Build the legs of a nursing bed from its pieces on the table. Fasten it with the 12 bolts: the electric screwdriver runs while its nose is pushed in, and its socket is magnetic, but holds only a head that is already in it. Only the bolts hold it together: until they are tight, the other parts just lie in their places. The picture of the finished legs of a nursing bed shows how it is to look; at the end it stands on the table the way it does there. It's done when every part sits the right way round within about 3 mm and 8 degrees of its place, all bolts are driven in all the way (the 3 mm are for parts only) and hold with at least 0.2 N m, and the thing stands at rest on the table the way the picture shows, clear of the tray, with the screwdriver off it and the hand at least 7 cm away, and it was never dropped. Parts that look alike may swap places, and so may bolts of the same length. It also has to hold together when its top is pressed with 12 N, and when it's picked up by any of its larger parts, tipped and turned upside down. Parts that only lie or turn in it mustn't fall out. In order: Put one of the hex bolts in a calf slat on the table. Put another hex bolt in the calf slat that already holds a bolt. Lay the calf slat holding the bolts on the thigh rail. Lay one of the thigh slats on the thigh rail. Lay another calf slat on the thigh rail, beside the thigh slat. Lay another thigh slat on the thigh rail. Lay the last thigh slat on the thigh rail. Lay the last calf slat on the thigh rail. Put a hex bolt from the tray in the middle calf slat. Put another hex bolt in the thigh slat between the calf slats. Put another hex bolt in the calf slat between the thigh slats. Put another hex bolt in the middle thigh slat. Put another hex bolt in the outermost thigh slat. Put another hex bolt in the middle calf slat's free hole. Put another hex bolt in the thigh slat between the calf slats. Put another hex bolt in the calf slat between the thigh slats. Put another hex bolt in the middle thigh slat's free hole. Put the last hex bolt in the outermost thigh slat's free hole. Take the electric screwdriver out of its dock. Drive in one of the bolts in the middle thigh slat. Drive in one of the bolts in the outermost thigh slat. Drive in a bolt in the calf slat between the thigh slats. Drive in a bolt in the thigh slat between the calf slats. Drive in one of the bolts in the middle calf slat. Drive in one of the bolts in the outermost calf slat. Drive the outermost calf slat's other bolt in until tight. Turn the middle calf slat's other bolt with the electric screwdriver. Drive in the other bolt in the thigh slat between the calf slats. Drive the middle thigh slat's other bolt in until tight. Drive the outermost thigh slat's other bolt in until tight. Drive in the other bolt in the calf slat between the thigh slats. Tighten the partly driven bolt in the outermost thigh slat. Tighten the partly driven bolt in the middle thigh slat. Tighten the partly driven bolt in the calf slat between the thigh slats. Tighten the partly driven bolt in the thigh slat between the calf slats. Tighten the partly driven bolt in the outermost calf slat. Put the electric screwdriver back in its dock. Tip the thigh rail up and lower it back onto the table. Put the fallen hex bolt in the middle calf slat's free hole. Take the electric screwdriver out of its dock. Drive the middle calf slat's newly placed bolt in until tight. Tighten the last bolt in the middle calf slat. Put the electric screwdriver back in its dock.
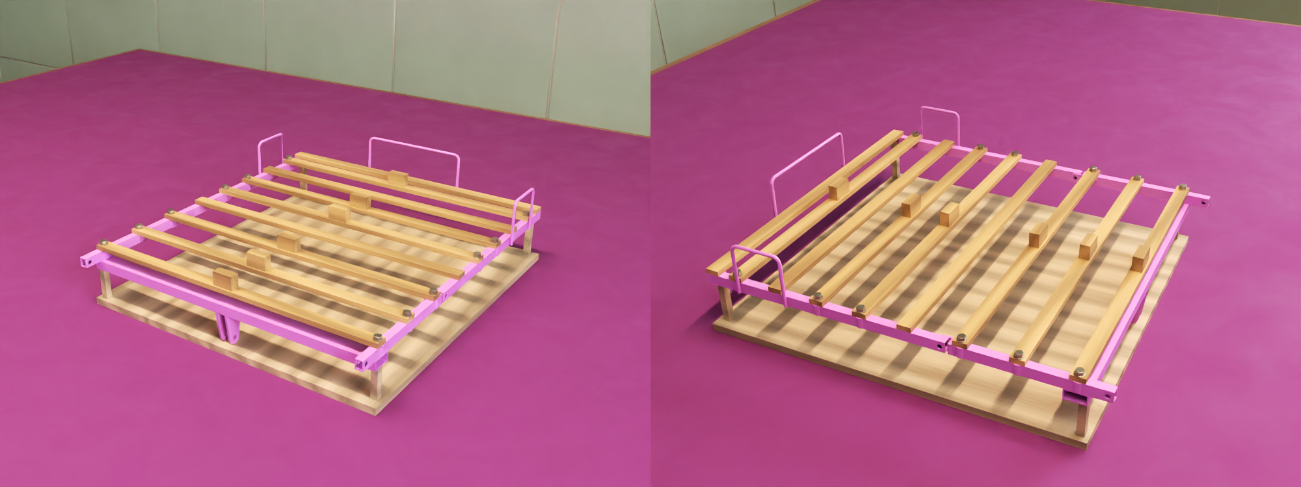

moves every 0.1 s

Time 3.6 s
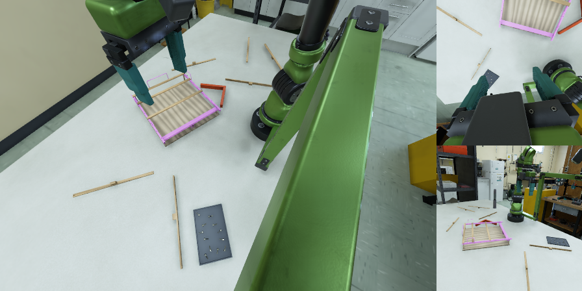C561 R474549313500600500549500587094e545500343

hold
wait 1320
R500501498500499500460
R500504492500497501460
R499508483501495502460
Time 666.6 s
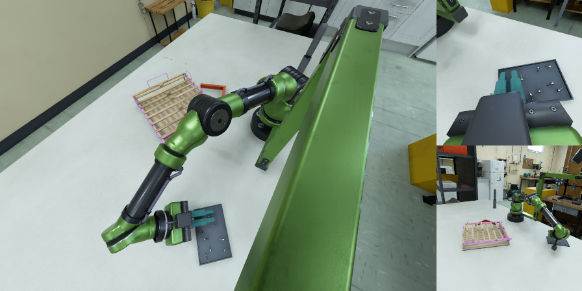C561 R496623258580558517520500402011e496559303

hold
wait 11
R500502501
R499505501e497505503
R499507500
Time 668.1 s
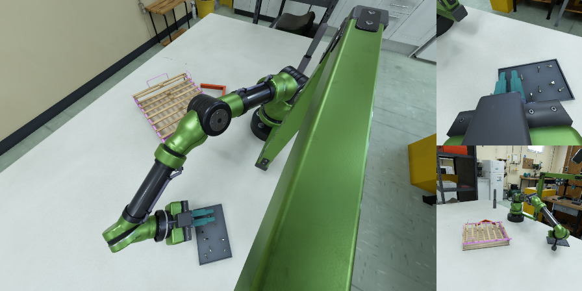C561 R496624258580558517520500402011e496560303

R500507500
R500507500
R500506500
R500504500
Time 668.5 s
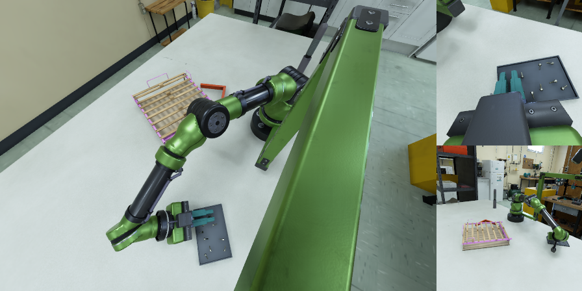C561 R496626258580558517520501402011e495562303

R500503500
hold
hold
R500500500500500499497
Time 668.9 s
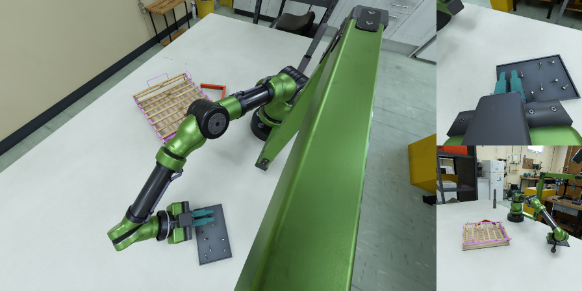C561 R496627258580558517520500402011e495563303

hold
hold
R500500500500500500497
hold
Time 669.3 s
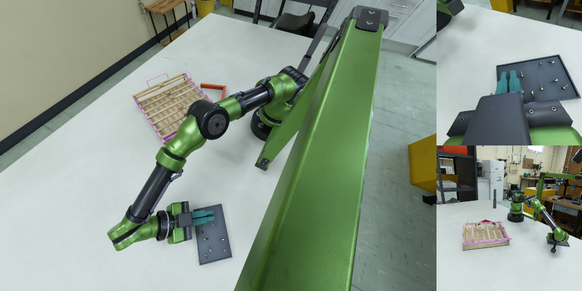C561 R496627258580557517520500402006e495563303

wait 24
R500499500
R499494500499500501500
R496489502497498501500
R490485506491494502500
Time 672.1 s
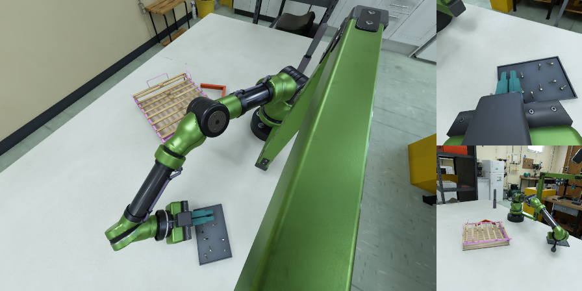C561 R495625258580558517521499402006e495561304

R483484510485489502500e494488514
R478486513480485502500
R475489514477483502500
R474490516476482502500
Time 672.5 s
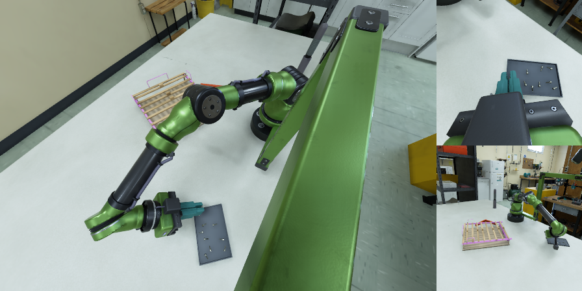C561 R487619263575565515540474412006e493557310

R473491517476481502500
R473492518477480503500
R473494519478479503500
R473494520479478503500
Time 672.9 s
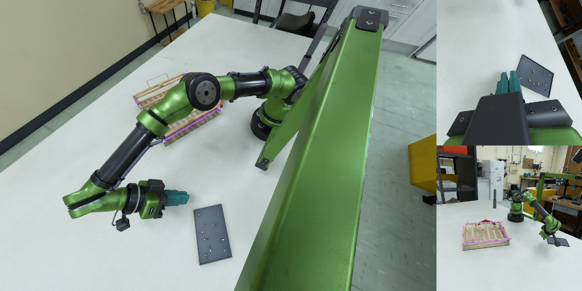C561 R475616271568572512563450441006e490554316

R474495520479477502500
R474495521480477503500
R475496522480476503500
R474495523481475503500
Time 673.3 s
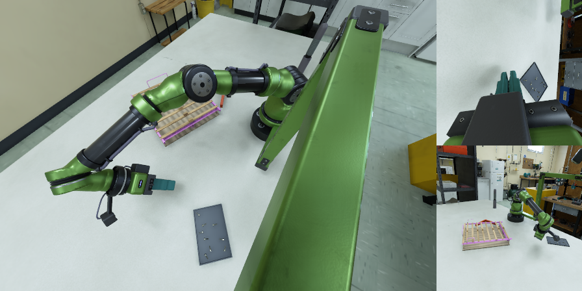C561 R464614280561578511579441482006e488553321

R474496524481474502500
R475496526482474503500
R476497527483473503500
R476498527485472502500
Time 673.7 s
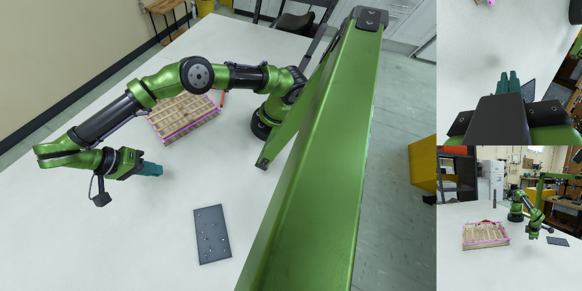C561 R453612290553584512579446528006e487552326

R476499526485473502500
R478498525486473502500
R479497526487473501500
R480497528488472501500
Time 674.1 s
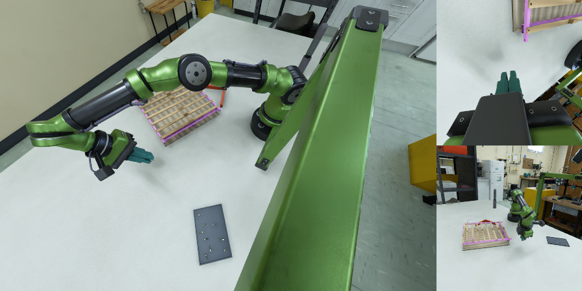C561 R443611301546588514561457567006e486553329

R480498529489472501500
R480497529489471501500
R480497529490470500500
R481497531491469500500
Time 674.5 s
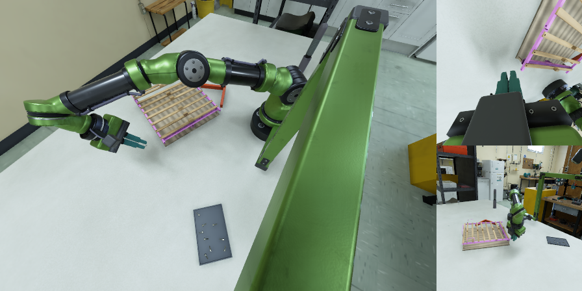C561 R435610314539591517527471592006e485553333

R483498532491469499500
R483498532492469499500
R483498532493470498500
R484499531494469498500
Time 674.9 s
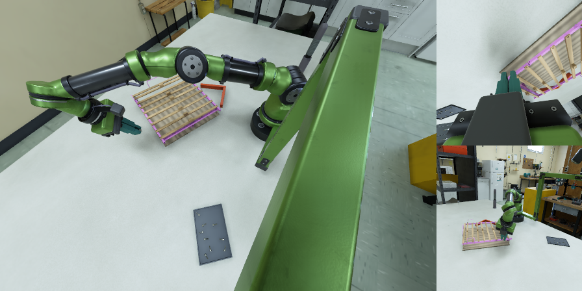C561 R428609326532592521489481598006e484554337

R485500532495469497500e498503514
R485500532495469497500
R486501533496469496500
R487502533497468495500
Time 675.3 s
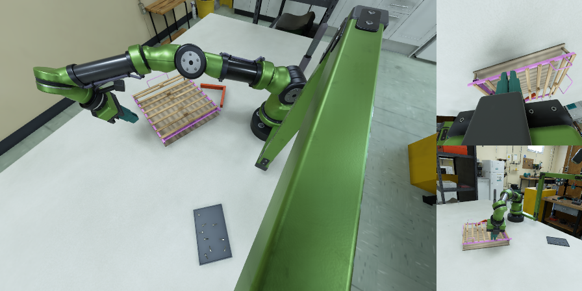C561 R422609339525593527446490584006e483555343

R489503533498469494500
R490504532498471494500
R491506528499474495500
R493510520499481496500
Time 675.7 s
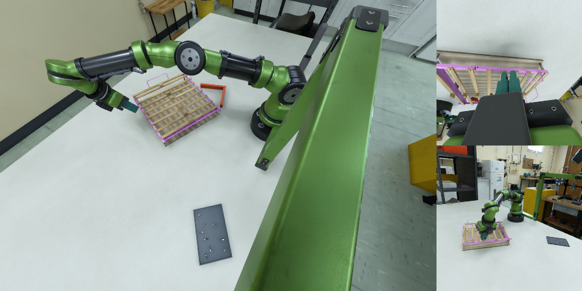C561 R417611355519592535413499549006e483555347

R496512512500488497500
R499511505
R500507501
R500503500500500501500
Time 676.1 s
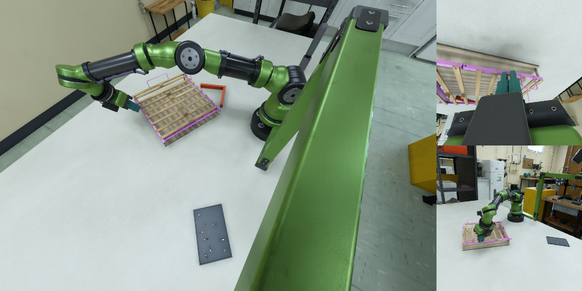C561 R416615358518591536408502539006e482556349

hold
hold
hold
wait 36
R501501501
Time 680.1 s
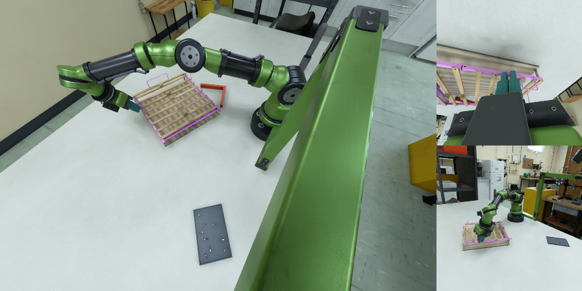C561 R416615358517592536408501539006e483556350

R501501502
R501501503
R501502504
R501502503
